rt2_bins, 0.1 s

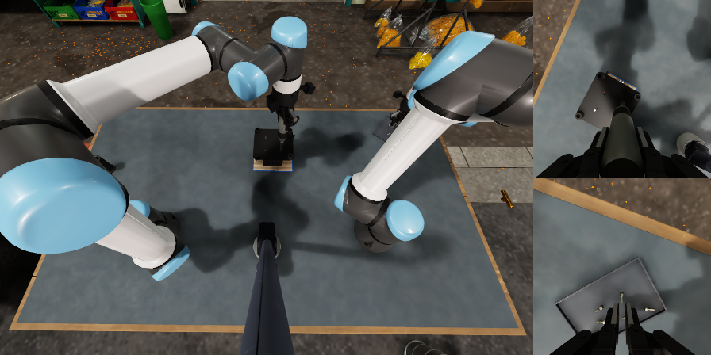R 577 -614 46, 0 1 -100, 34 -94 -1, 8. L 369 -52 294, 1 -3 -100, -88 -47 0, 36. Camera -99 1 842, 43 0 -90, 1 -100 0

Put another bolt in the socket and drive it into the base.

0 128 128 126 128 128 128 228 128 128 128 128 128 128 176
